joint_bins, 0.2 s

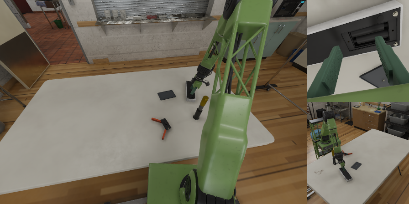R joints 12 41 114 22 24 68, 782 -114 58, 7 14 -99, -98 18 -4, 57. Torso joints 587. Base. Head 2 48. Camera 18 197 747, 67 2 -74, 3 -100 0

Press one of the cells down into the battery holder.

132 129 128 141 133 69 127 128 128 128 128 128 128
